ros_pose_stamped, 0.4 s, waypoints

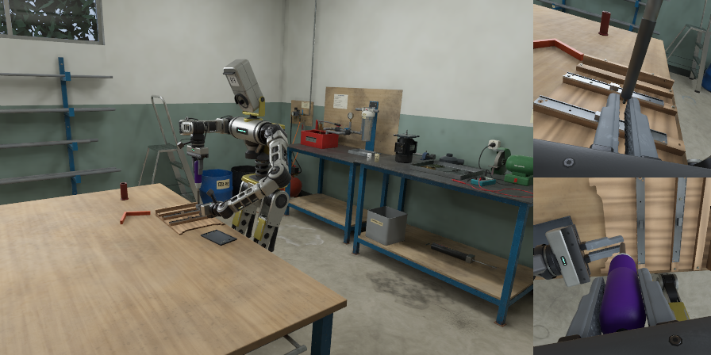R 421 98 277, 1 0 -100, 17 -98 0, 33. L 419 106 101, 15 -97 -17, -99 -16 0, 8. Base. Camera 1187 1719 708, -57 -78 -25, -81 58 3
right_pose: {position: {x: 0.4211, y: 0.0977, z: 0.2766}, orientation: {x: 0.996, y: 0.088, z: 0.007, w: 0.001}}
right_gripper: {position: 0.0335}
left_pose: {position: {x: 0.4189, y: 0.1060, z: 0.1006}, orientation: {x: 0.581, y: -0.496, z: 0.490, w: 0.419}}
left_gripper: {position: 0.0077}
base: {forward: 0.0000, left: 0.0000, turn_left: 0.000}

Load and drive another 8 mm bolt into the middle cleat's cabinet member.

right_pose: {position: {x: 0.4211, y: 0.0976, z: 0.2777}, orientation: {x: 0.996, y: 0.088, z: 0.007, w: 0.001}}
right_gripper: {position: 0.0237}
left_pose: {position: {x: 0.4173, y: 0.1118, z: 0.1011}, orientation: {x: 0.582, y: -0.496, z: 0.490, w: 0.419}}
left_gripper: {position: 0.0116}
base: {forward: 0.0001, left: 0.0000, turn_left: 0.000}
